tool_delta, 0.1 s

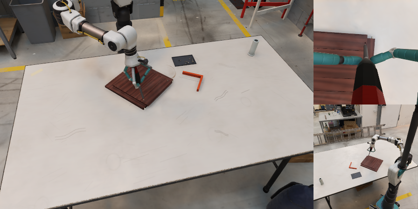R -83 897 902, 17 97 -15, -88 8 -46, 17, tips 0 -14 166, 14 8 166, -13 8 166. Base. Camera 1783, 1 76 66, 100 -1 0

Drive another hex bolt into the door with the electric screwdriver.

R502498503500500500485t500509494i484493490m515493490 B500500500
